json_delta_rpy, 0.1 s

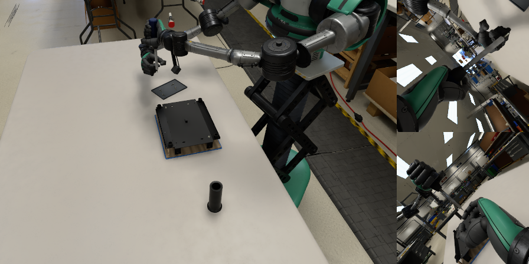R 473 -274 180, -41 91 0, 90 41 16, 3, tips 18 34 106, 18 60 108, 6 44 73, -10 40 66, -21 38 59. L 559 -268 336, 74 -67 -6, 67 73 12, 0, tips 35 -64 102, 20 -38 67, 5 -37 67, -9 -33 63, -22 -32 60. Base. Camera 865 750 819, -36 -64 -68, -88 48 1

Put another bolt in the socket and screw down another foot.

{"right": {"position": {"x": -2.8, "y": -2.4, "z": -8.3}, "rotation": {"roll": -4.4, "pitch": -4.1, "yaw": 2.2}, "grip": 0.00, "thumb": {"thumb_x": 0.0, "thumb_y": 3.0, "thumb_z": -2.0}, "index": {"index_x": 0.2, "index_y": -2.2, "index_z": -1.1}, "middle": {"middle_x": 0.0, "middle_y": 0.8, "middle_z": -2.6}, "ring": {"ring_x": 0.0, "ring_y": -0.1, "ring_z": -1.6}, "little": {"little_x": 0.9, "little_y": 0.0, "little_z": -2.4}}, "left": {"position": {"x": 5.9, "y": 13.1, "z": -18.0}, "rotation": {"roll": -0.2, "pitch": -0.3, "yaw": 3.0}}}
